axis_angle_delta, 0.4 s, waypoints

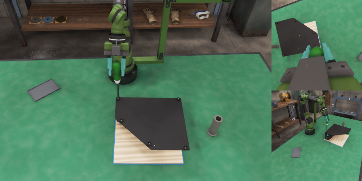R 309 -34 311, 47 -5 -88, -11 -99 0, 40. Camera 1041 -29 1005, -67 7 -74, 8 100 3

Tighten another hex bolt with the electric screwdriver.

position: -0.2 0.0 -0.2; rotation: 0.68 0.62 0.40 0.1; gripper: 3.0
